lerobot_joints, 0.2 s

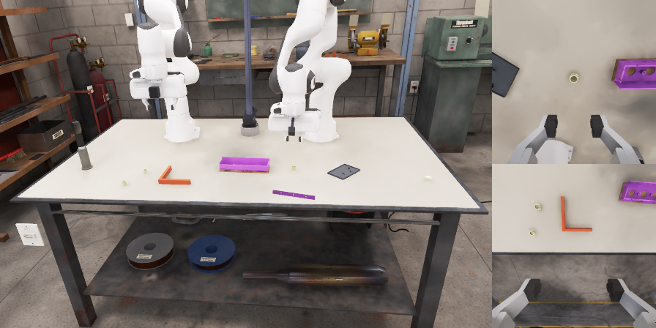R joints 7 -8 5 131 1 57 12, 542 -253 313, 0 0 -100, 0 100 0, 80. L joints 10 -4 9 157 1 27 14, 432 232 142, -1 0 -100, -8 -100 0, 40. Camera 1770 240 674, -89 -14 -43, -13 99 -5
{"right_j1.pos": 7.2, "right_j2.pos": -8.0, "right_j3.pos": 5.3, "right_j4.pos": 130.7, "right_j5.pos": 0.8, "right_j6.pos": 57.2, "right_j7.pos": 11.9, "right_grip.pos": 100, "left_j1.pos": 10.1, "left_j2.pos": -4.2, "left_j3.pos": 9.1, "left_j4.pos": 157.3, "left_j5.pos": 1.2, "left_j6.pos": 27.2, "left_j7.pos": 13.6, "left_grip.pos": 50}

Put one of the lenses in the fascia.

{"right_j1.pos": 7.1, "right_j2.pos": -7.9, "right_j3.pos": 5.3, "right_j4.pos": 130.6, "right_j5.pos": 0.9, "right_j6.pos": 57.3, "right_j7.pos": 11.9, "right_grip.pos": 100, "left_j1.pos": 10.0, "left_j2.pos": 1.2, "left_j3.pos": 9.3, "left_j4.pos": 158.1, "left_j5.pos": -1.0, "left_j6.pos": 20.6, "left_j7.pos": 15.4, "left_grip.pos": 50}
